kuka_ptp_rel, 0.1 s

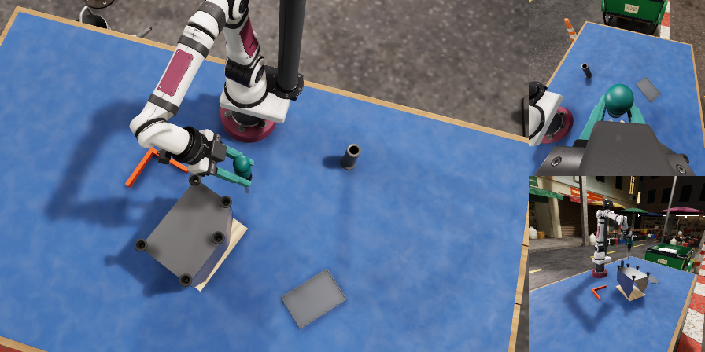R joints 11 1 103 1 113 -152, 281 95 367, -10 64 -76, 99 16 0, 34. Camera 560 228 1307, -29 -10 -95, -29 96 -1

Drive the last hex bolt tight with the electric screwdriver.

PTP_REL {A1 3.84, A2 0.99, A3 -1.82, A4 -1.85, A5 2.57, A6 -1.71}
GRIP(24.5)
